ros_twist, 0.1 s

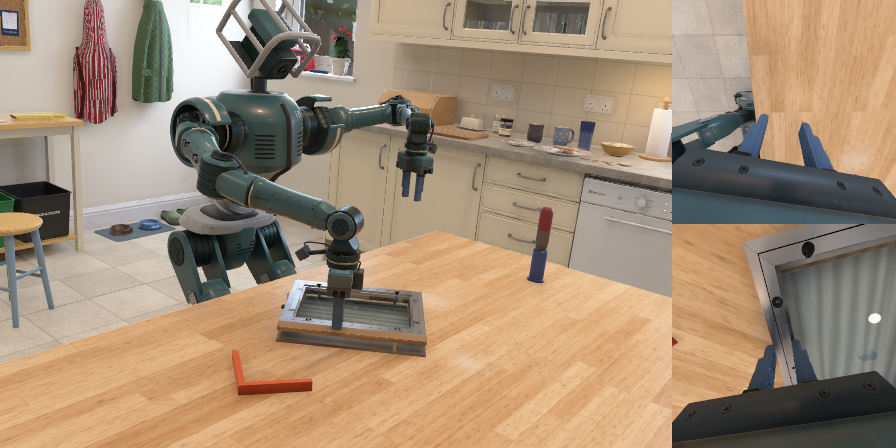R 607 -276 54, 0 0 -100, -61 79 0, 23. L 340 330 183, 0 0 -100, 97 -23 0, 44. Base. Camera 1401 -1216 614, -63 72 -28, 74 67 7

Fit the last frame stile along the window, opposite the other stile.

right_twist: {linear: {x: 0.010, y: 0.000, z: 0.010}, angular: {x: 0.00, y: 0.00, z: 0.00}}
right_gripper: {position: 0.000}
left_twist: {linear: {x: 0.000, y: 0.000, z: 0.000}, angular: {x: 0.00, y: 0.00, z: 0.00}}
left_gripper: {position: 0.044}
cmd_vel: {linear: {x: 0.000, y: 0.000}, angular: {z: 0.00}}
